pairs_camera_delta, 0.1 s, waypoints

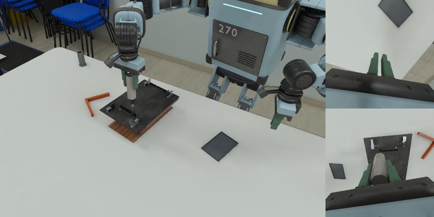R -125 -93 922, -3 74 67, -87 -34 35, 33. L 392 55 833, -3 74 67, 33 -63 71, 9. Base. Camera 826, 3 -74 -67

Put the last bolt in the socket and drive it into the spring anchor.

R: position x=-1 y=+1 z=+0 rotation rx=+0.0 ry=-0.5 rz=-0.4 grip=-32 | L: position x=+0 y=+0 z=+0 grip=+1 | base forward=+0 left=+0 turn_left=+0.0
